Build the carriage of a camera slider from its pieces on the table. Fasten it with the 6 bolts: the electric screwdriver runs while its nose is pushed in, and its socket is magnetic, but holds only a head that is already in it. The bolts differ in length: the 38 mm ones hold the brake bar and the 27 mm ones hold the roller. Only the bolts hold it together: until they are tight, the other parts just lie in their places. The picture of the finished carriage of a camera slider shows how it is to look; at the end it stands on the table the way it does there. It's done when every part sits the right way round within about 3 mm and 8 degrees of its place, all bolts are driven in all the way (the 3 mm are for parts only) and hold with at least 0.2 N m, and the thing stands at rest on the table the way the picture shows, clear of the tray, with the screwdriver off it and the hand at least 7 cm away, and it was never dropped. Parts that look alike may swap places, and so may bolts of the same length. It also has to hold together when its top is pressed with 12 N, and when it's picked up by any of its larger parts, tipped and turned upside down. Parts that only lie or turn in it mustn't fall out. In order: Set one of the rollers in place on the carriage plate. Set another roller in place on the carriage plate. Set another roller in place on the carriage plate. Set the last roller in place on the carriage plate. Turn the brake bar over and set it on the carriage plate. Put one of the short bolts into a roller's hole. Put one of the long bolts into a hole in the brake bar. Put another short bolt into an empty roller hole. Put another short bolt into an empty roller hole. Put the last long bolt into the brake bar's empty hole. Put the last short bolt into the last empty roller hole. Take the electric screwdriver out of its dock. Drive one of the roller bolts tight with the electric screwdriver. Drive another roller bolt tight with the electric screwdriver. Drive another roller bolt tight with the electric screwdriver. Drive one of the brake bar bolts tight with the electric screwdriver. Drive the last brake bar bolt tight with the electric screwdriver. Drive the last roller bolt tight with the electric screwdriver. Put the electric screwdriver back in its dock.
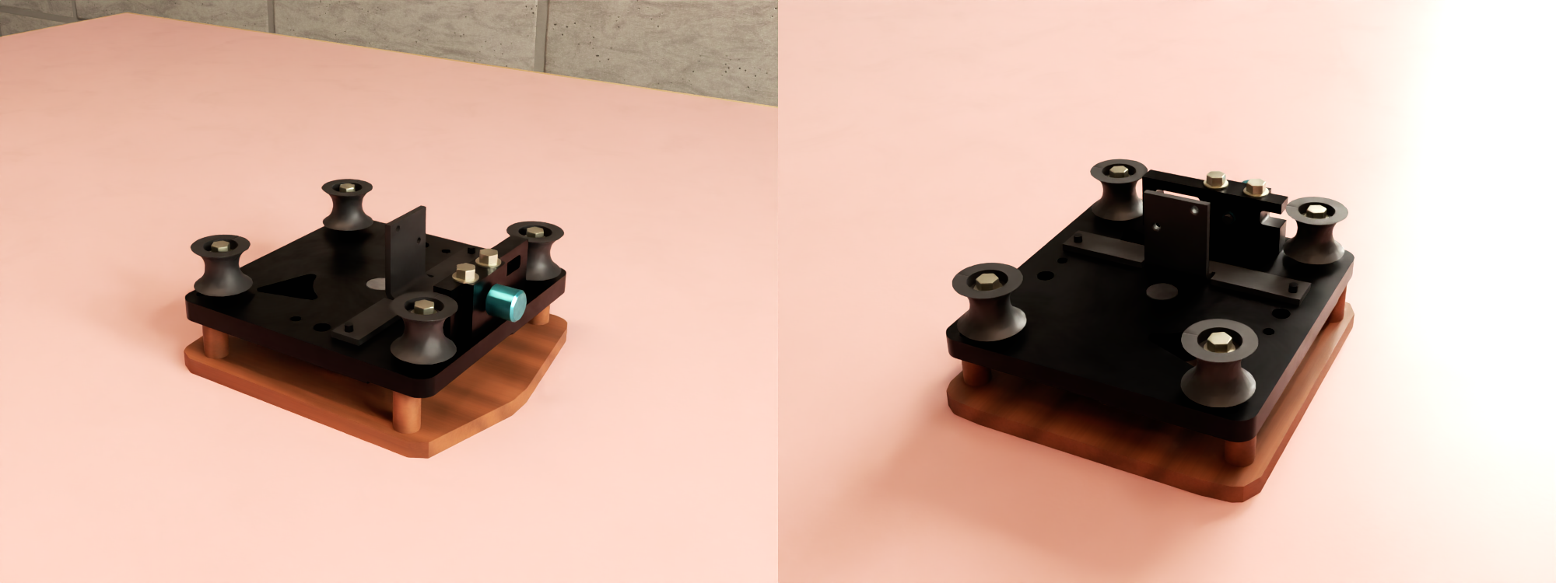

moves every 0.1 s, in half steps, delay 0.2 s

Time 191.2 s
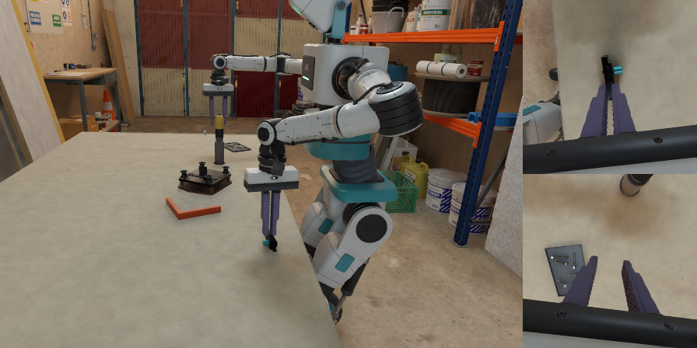C519 R463588679499600499404499472040e528523699 L513615479499600500403499474009e564527429

R480460441486472497500 L495466511508496502500
R478450428482464498500 L493460519515492504500
R478442421477460501500 L484458530525490505500
R477438416475458502500 L477458537534486504500
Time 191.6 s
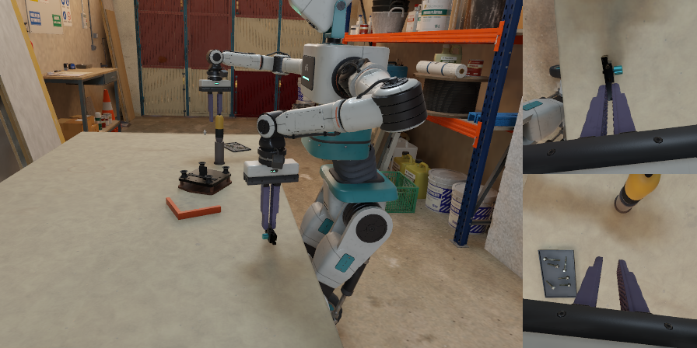C519 R460582671500600491409497458024e523523696 L513609480499600503404500473009e566524429

R480440412476456504500 L471458546542482505500
R486444411476456507500e463486474 L468458556547480505500
R493450408474458508500 L469458557548480504500e516494502
R498458405473458511500e473496477 L468458556550482503500
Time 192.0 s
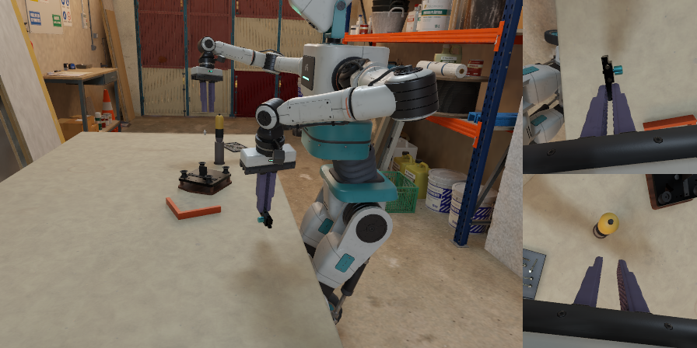C519 R453569654504597474428485433024e513521691 L508599488494596527407504463009e571519429

R506460402472460512500 L468456556552482501500
R513458402473460513500 L472454555552482499500
R515464401472460516500 L471452558553484496500
R513462397471462517500 L468448556553486496500
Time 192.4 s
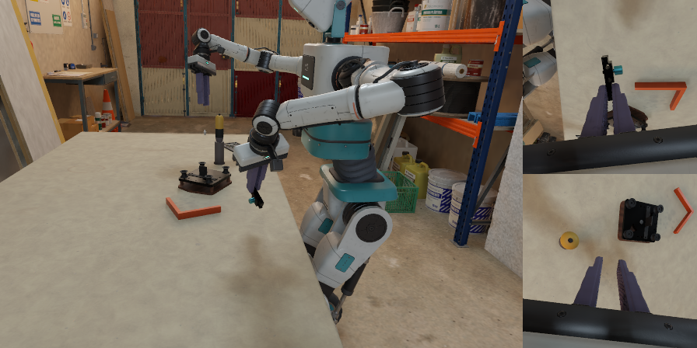C519 R451560634508590457455465418024e507520686 L501589500487579559413519454009e573517429

R513464397471464517500e478506478 L468448553552488494500
R514468399472464519500 L470448552553490493500
R514472399471466522500 L469448550553490493500
R514474396470466523500 L469448547552492491500
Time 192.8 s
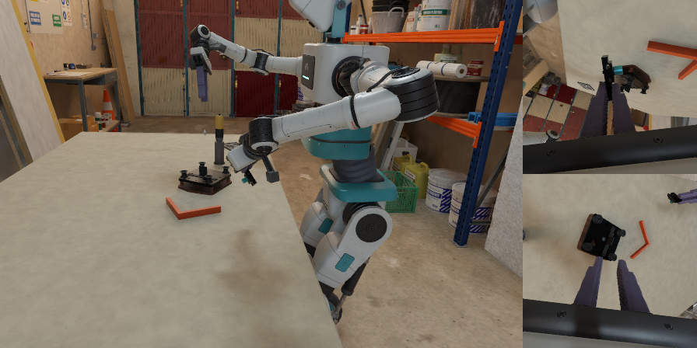C519 R452553609512579440490441420024e501522680 L493576512481547586420544459009e568523429

R521476399468468524500 L472446548554494490500
R529478401469470526500e488522482 L472444548554496490500
R540486406469472528500 L471446546554498490500e452546511
R545496409469472528500 L471448543552500491500
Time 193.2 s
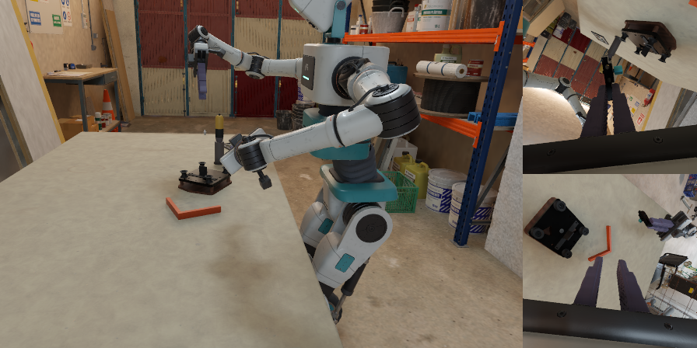C519 R454548585516567427521426436024e496527674 L486564521478510597426563477009e560532430

R548506414469476528500 L469450540549502491500
R550512416470478527500 L470454535547504490500
R545514424475482524500 L476462528539504493500
R537516434482488520500 L483474521531504496500
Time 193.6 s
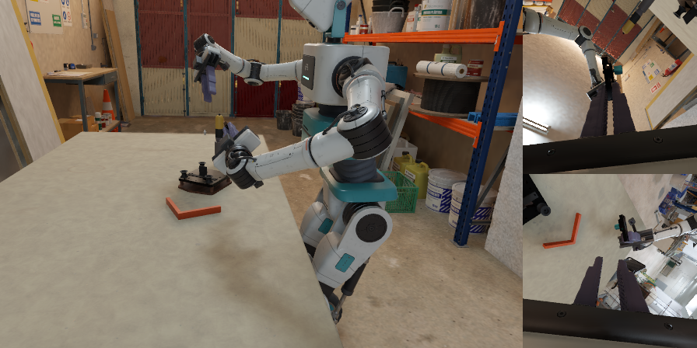C519 R462549563518553417550422461024e495536670 L479554529479474594431572505009e548544435

R526514453489492512500 L490484514519502497500
R518510469493496507500 L496490508511500498500
R509508482
R503506491
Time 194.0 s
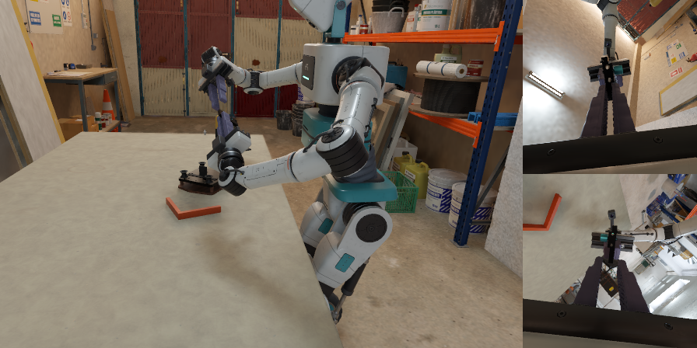C519 R467551550520546413562426475024e494541667 L476549533480457588434572520009e544550439

hold
R500502500
hold
R500500500
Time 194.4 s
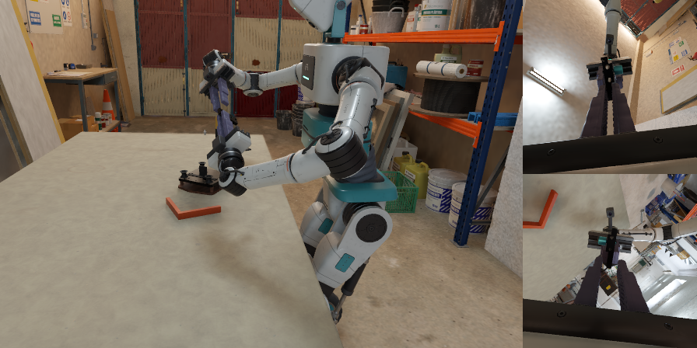C519 R469552547519545413563426476024e494542665 L476549533480455587434572522009e543551439

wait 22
R502500499
R504502495497500499500
R503504491
R504506488496500501500
R505510482
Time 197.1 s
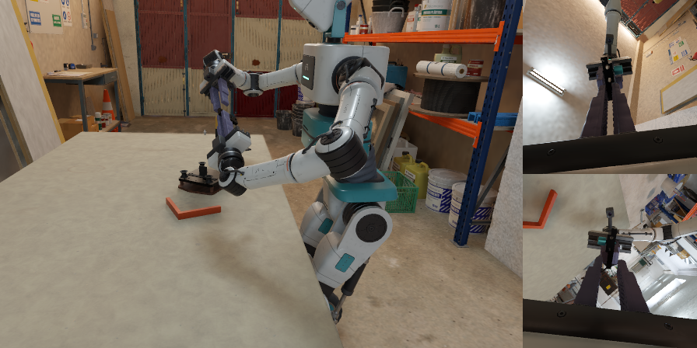C519 R469553546519544412563426477024e494543665 L476549533480455587434572522009e543551439

R505512479e494502492
R505510479
R503508483
R502506489
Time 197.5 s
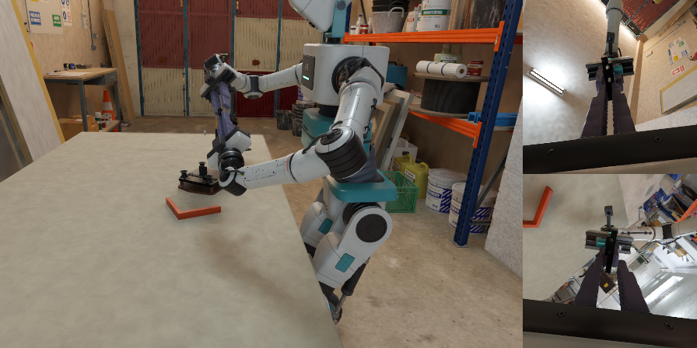C519 R470555542519542411563426478024e493544663 L476549533480455587434572522009e543551439

R501504494
hold
hold
R500500500500500500476
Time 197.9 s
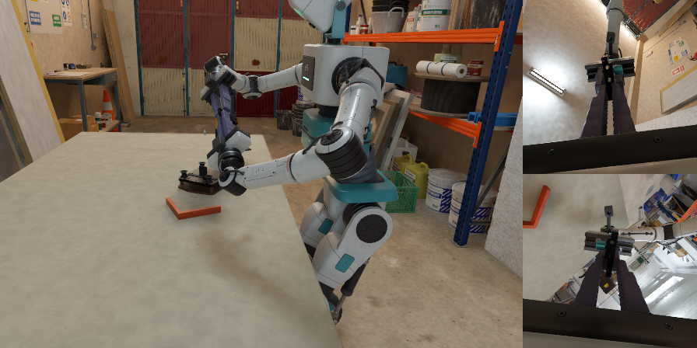C519 R471556540519542411563426478024e493545662 L476549533480455587434572522009e543551439

hold
hold
hold
hold
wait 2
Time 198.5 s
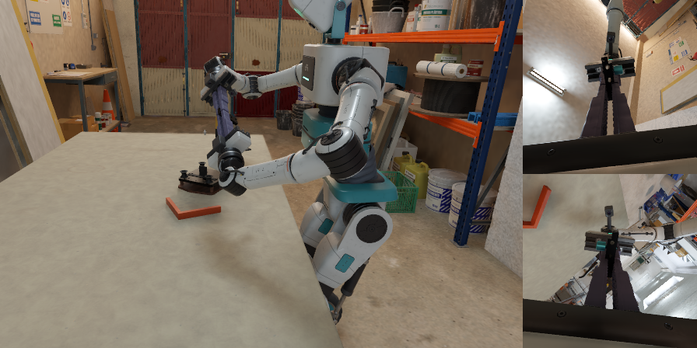C519 R470556540519542411563426478009e493545662 L476549533480455587434572522009e544551439

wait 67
L500500500500500500515
hold
hold
hold
hold
hold
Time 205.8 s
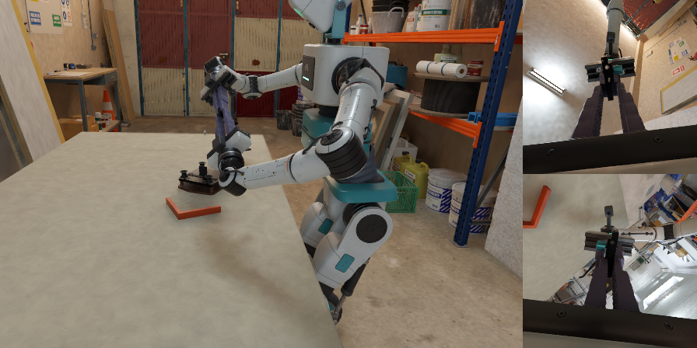C519 R471556540519542411563426478009e493545662 L476549533480455587434572522024e543551439

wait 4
L499500498
R498498501 L501500494
R499498506 L502504489
R496496512 L505510482498500501500
R494500516502498506500 L504514478495498503516
R491508518507492514500 L502520474489496505500
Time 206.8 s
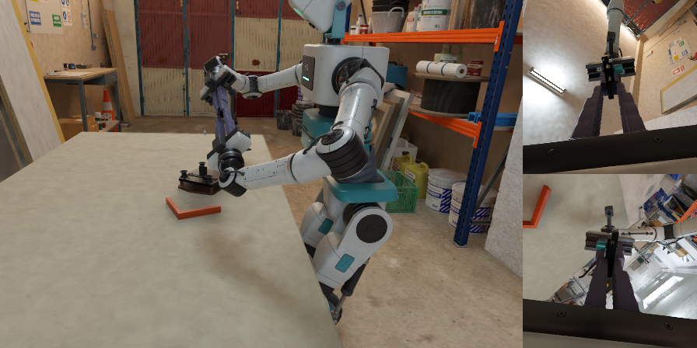C519 R470556540519542411563426478009e493545662 L476549532480455587434572522024e544551439

R486516519511486524500 L501524473479494512500
R485528517518480534500 L499526474469492518500
R483538514522474540500 L497526478461490524500
R481544511526468545500 L495528482452490530500
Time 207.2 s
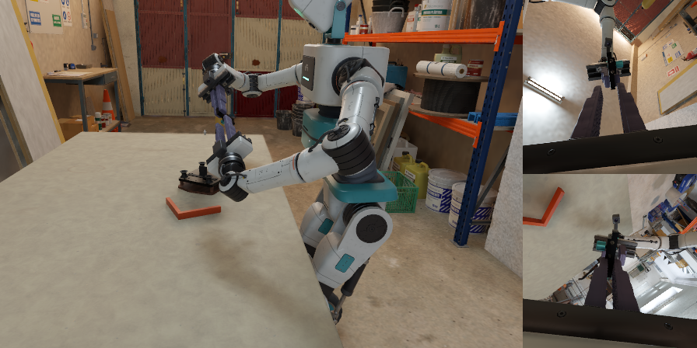C519 R467558545520551416575437479009e492542662 L477554526479465591428569510040e548546436

R478550510529464546500 L495530482449492535500
R476550511529460543500e476466458 L494530480447496536500
R476550511528456541500 L494530477444500535500
R475550512528454539500 L496530476444504535500
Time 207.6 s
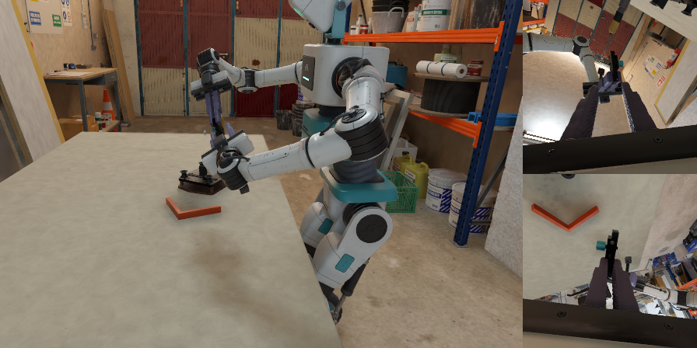C519 R462564546519570431593465490009e488537656 L477559523478490597415551486040e552539433

R477550513531452535500 L496528476446508534500
R480550513530450530500 L494528477445512532500
R480550513530448526500 L495528475445516532500
R477550516530446523500 L497528473446520531500
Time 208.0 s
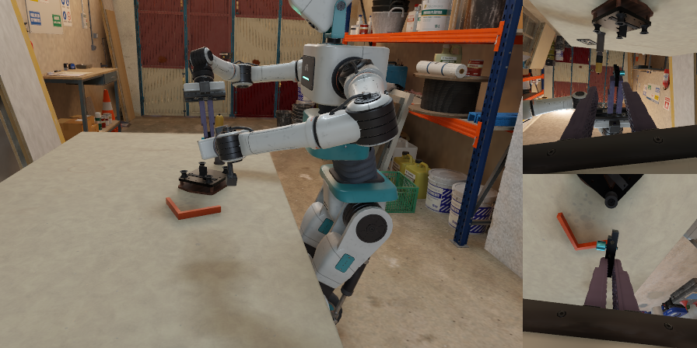C519 R456574547517588456598492520009e483531644 L476565519479525594405517474040e554532431

R478548517531444520500e493478440 L497528471447524529500
R481546518530444516500 L495526472447528526500e473488503
R481542518529446512500 L494526470446530524500
R481542518529450507500 L497526471447534521500
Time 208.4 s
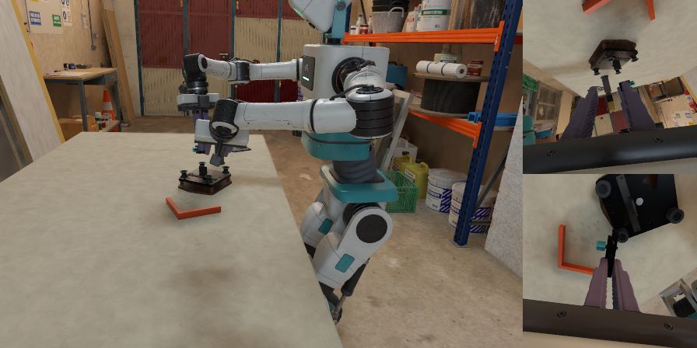C519 R452586548513598488578498562009e481526627 L476573514482560578402481492040e551528431

R483544514525456505500 L499528469449536517500
R486540507518466502500 L496524469450538515500
R492536506513478501500 L496524469450540512500
R495530503507488500500 L496522469451542509500
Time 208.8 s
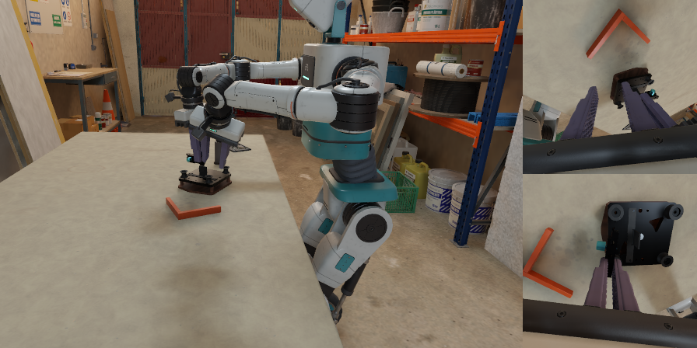C519 R450596549509599512551485585009e482527614 L476579507488584553409470528040e541527434

R497522502 L495520467453542505500
R500514500 L496518469457540500500
R500506500499500503500 L498514472463536499500
L499508477472530497500
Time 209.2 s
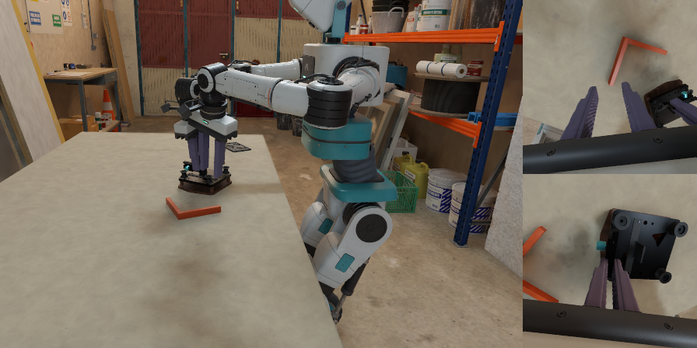C519 R450602550508598518544481588009e482529611 L474584499495597522426482565040e529526439

R499498498500500500500 L499506484479520497500e474488515
L500504493487512499500
L501502497494506499500
hold
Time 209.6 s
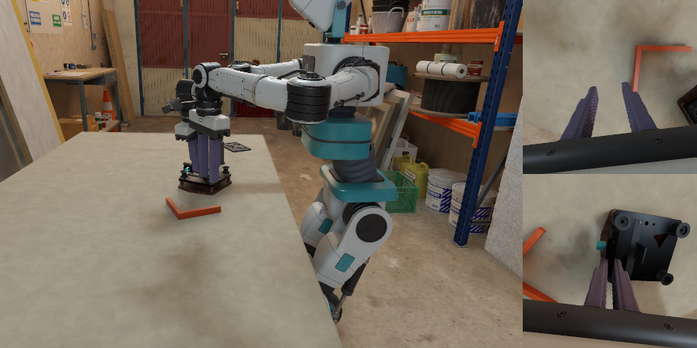C519 R449603550507598518544481588009e483529611 L474586494499600502441498580040e524524442

hold
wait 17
R500502500
R502508499
R503516501497500499500
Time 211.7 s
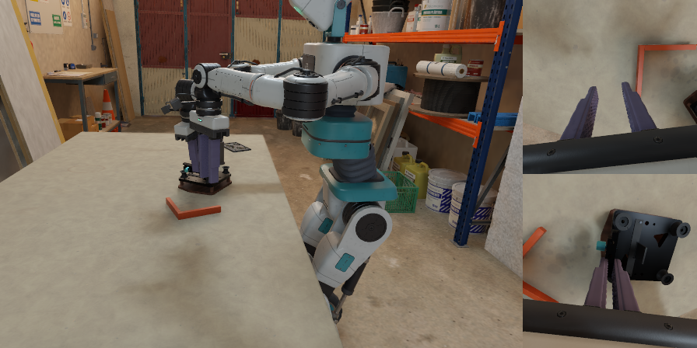C519 R449603550507598518544481588009e483529611 L474586494500600501442499581040e523524442

R506524501496500498500
R506528506
R507522510498500501500
R505514511
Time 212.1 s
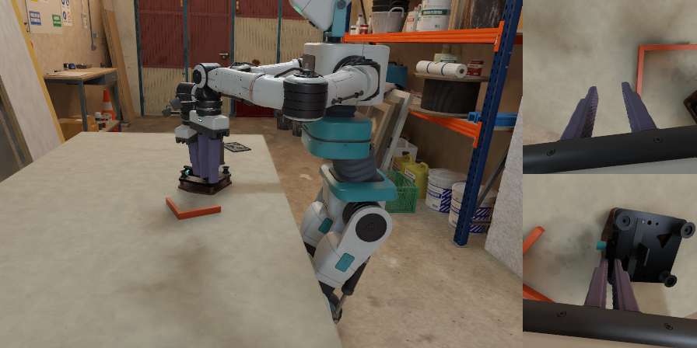C519 R450606550508598516544482588009e483531612 L474586494500600501442499581040e523524442

R503508508
R501506504
R498506504
R497506502
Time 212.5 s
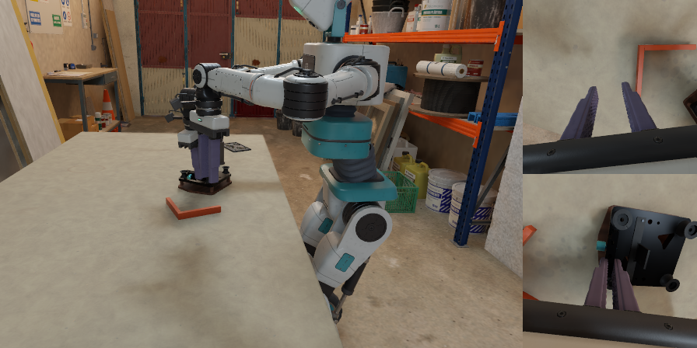C519 R451610552508599515544483588009e482533616 L474586494500600501442499581040e523524442

R498504504
hold
R502504506
R503504505
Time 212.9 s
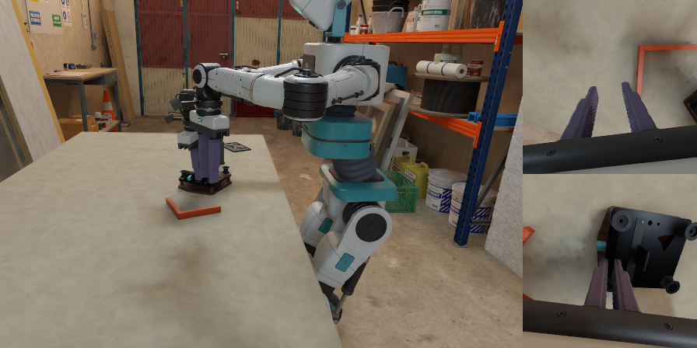C519 R451611552508599515544483588009e482533616 L474586494499600501442499581040e523524442

R507504503
R507504503502500499500
hold
R499504503
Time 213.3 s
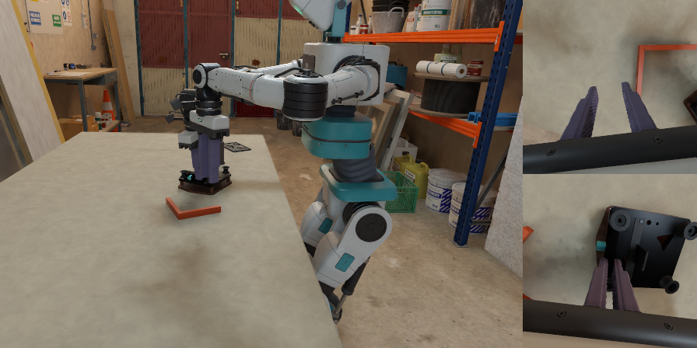C519 R451610553508599515544483588009e482534617 L474586494499600501442499581040e523524442

R497504502
R498504504
R502504503
R504504502500500500500
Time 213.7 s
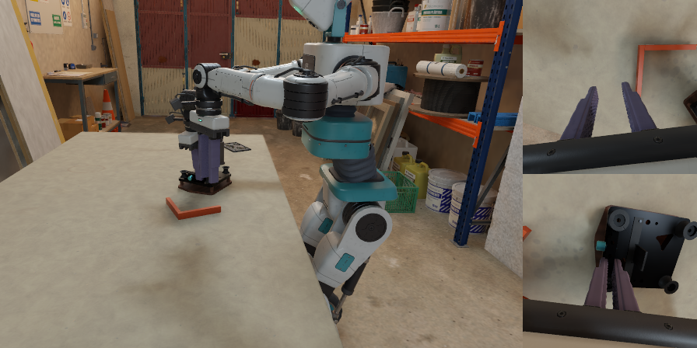C519 R451611553508598515544483588009e482534617 L474586494499600501442499581040e523524442

R507502503498500501500
R507502503494500502500
R503504505489500502500
R501504504488500503500
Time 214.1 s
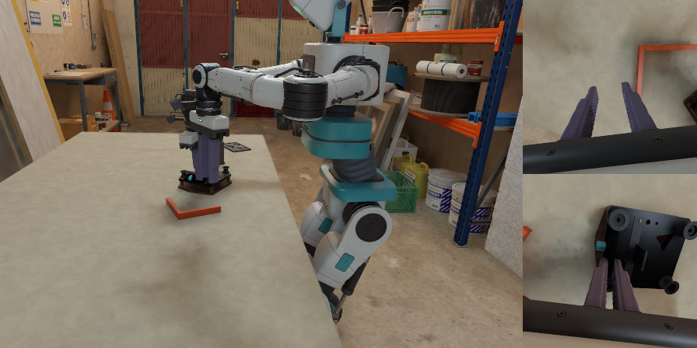C519 R452611553506599514545485588009e482534618 L474586494500600501442499581040e523524442

R499506503488500503500
R501506502488500503500
R500506500491500504500
R500506500495500503500
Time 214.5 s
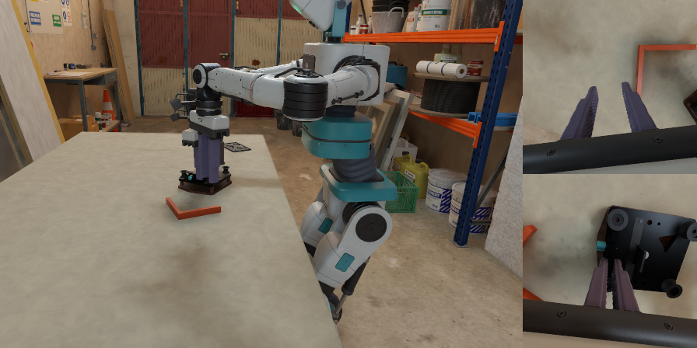C519 R452610553503600505545495589009e482535626 L474586494499600501442499581040e523524442

hold
hold
hold
hold
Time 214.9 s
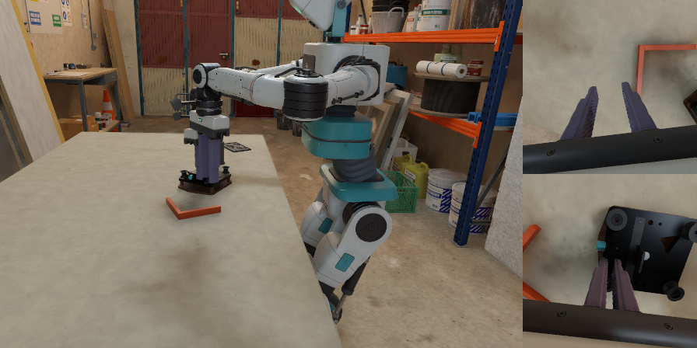C519 R452610553501600500545500590009e482536630 L474586494499600501442499581040e523524442

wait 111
R500506500500500500514
R500504500500500500512 L501498502
R500500500 L507494503
L514484507
L522472514
L536458524
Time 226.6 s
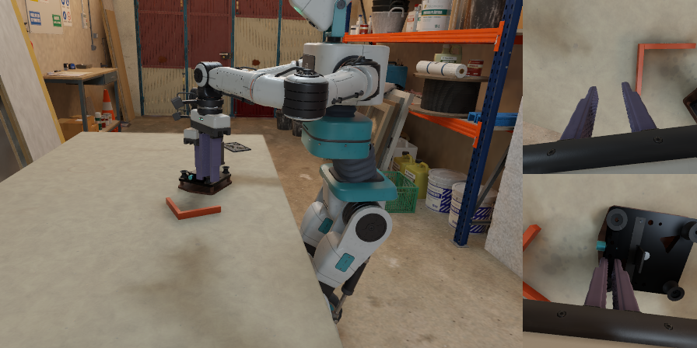C519 R452610553501600500545500589023e482536630 L475584495499600501442499581040e524524442

R500498500 L547446534
L555436538
R500496500 L557432541
R500488500 L556432540
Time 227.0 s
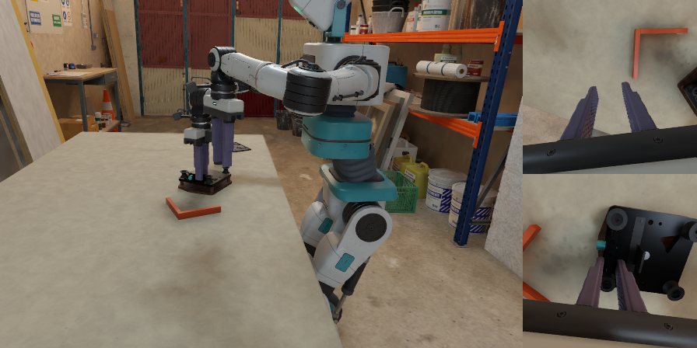C519 R452610553501600500545500589021e482536630 L484574500499600501442498581040e524521442

R498480501 L555436538
R499468503 L547446531
R501456504500500500519 L535458523
R506448516e496468519 L523472513e497474507
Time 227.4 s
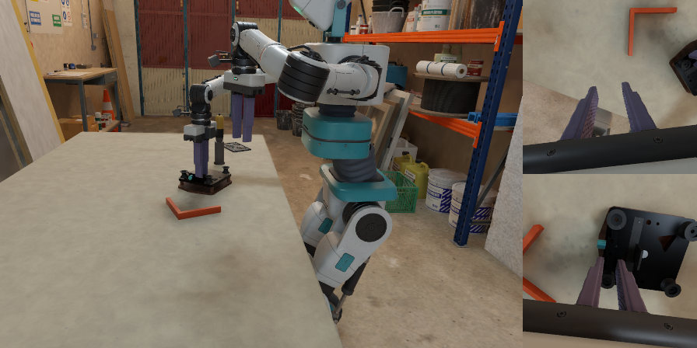C519 R452605554501600500545500589021e482533631 L497558509498600501442498581040e522514444

R513446527 L512482507
R521446546 L505492504
R527448561 L501498502
R532450573
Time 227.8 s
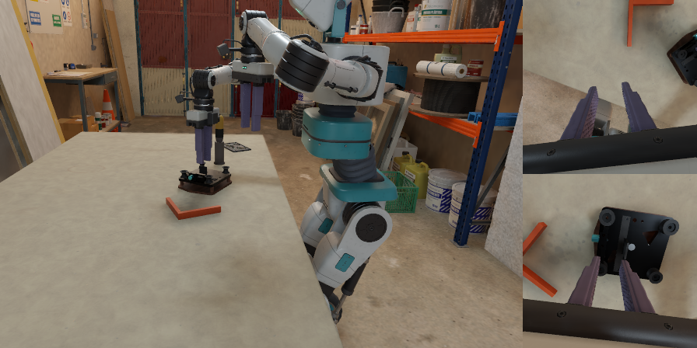C519 R454595558500600500545500590040e481528635 L500554511499600501442498581040e521510445

R535450580502500499500
R535450585
R536452586e532474580
R535452587
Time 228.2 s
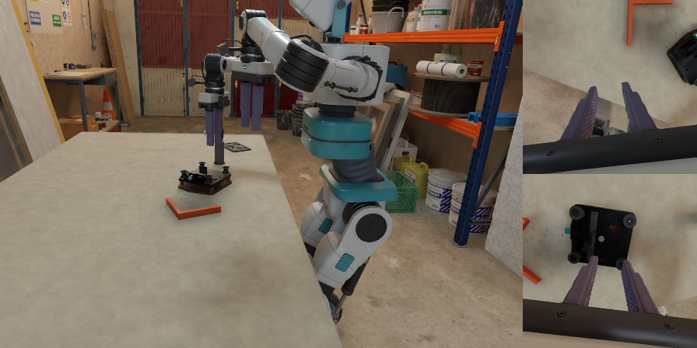C519 R462582577500600500545500589040e486522656 L500554511499600501442499581040e521510445

R533454589
R532456587503500498500
R533456584
R536456582
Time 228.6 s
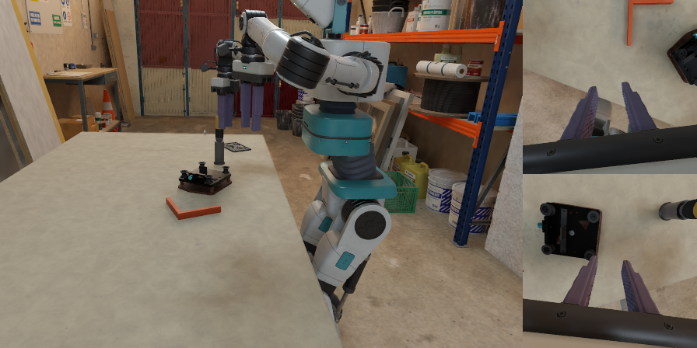C519 R470571596500600500545500589040e496517674 L500554511500600501442499581040e521509444

R538454581
R535454577
R535458570
R531466561
